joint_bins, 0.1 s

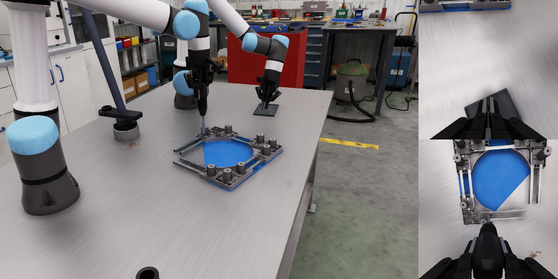R joints 49 9 103 113 89 69, 306 74 955, 0 1 -100, -34 -94 -1, 34. L joints -28 6 131 119 74 -139, 453 405 810, -12 -37 -92, -95 32 -1, 2. Camera 791 -895 1283, -39 81 -43, 91 41 -4

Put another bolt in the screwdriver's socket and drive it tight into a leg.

126 127 121 121 128 129 73 130 127 124 121 128 142 0
